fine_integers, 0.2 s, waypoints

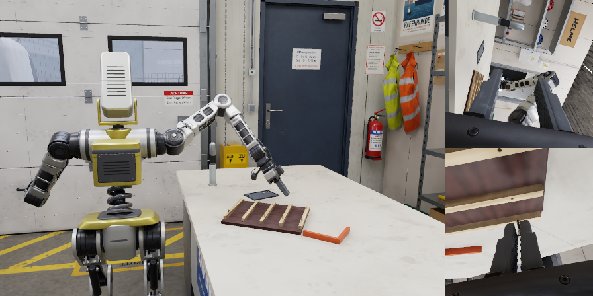R -64 -690 844, -29 -54 -79, 88 -47 0, 6. L 399 73 971, 0 -100 0, 0 0 100, 40. Base. Camera -1454 -124 1301, 96 -20 -17, -20 -98 0
-6432,-68968,84418,23099,13925,-7891,605,39945,7277,97126,15703,-14,-32,4002,0,0,0

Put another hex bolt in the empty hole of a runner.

-6933,-69112,83099,23179,13282,-7890,0,39947,7273,97128,15708,-2,-41,4002,-1,0,0
